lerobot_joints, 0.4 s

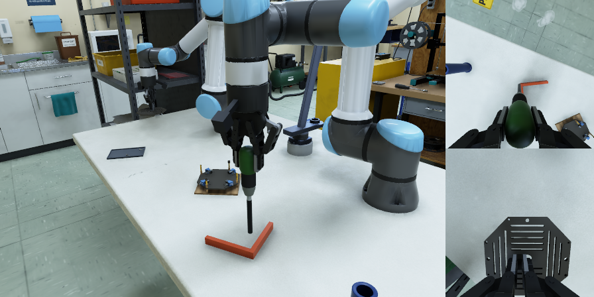R joints -63 -8 132 125 90 -22, 346 -683 884, 0 -2 -100, 65 76 -1, 7. L joints -12 0 102 101 90 9, 560 391 1030, 0 -1 -100, 37 -93 1, 36. Camera 917 860 1295, -50 -78 -38, -83 55 -5
{"right_j1.pos": -62.5, "right_j2.pos": -8.2, "right_j3.pos": 132.3, "right_j4.pos": 124.6, "right_j5.pos": 89.8, "right_j6.pos": -21.8, "right_grip.pos": 8, "left_j1.pos": -12.5, "left_j2.pos": -0.2, "left_j3.pos": 101.6, "left_j4.pos": 101.2, "left_j5.pos": 89.6, "left_j6.pos": 9.0, "left_grip.pos": 42}

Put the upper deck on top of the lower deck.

{"right_j1.pos": -53.2, "right_j2.pos": -17.2, "right_j3.pos": 136.7, "right_j4.pos": 119.5, "right_j5.pos": 89.7, "right_j6.pos": -34.1, "right_grip.pos": 0, "left_j1.pos": -13.3, "left_j2.pos": -0.1, "left_j3.pos": 101.4, "left_j4.pos": 101.1, "left_j5.pos": 89.9, "left_j6.pos": 8.1, "left_grip.pos": 31}
